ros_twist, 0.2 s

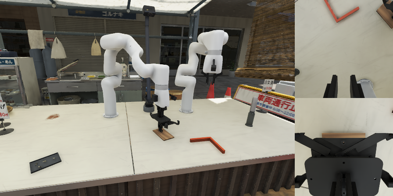R 422 -14 151, 0 0 -100, 95 30 0, 5. L 400 300 340, 0 -1 -100, -50 -87 0, 20. Camera 1206 -245 491, -94 18 -29, 18 98 2

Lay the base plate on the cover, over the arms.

right_twist: {linear: {x: -0.019, y: 0.054, z: -0.020}, angular: {x: 0.00, y: 0.00, z: 0.00}}
right_gripper: {position: 0.000}
left_twist: {linear: {x: 0.000, y: 0.000, z: 0.000}, angular: {x: 0.00, y: 0.00, z: 0.00}}
left_gripper: {position: 0.020}
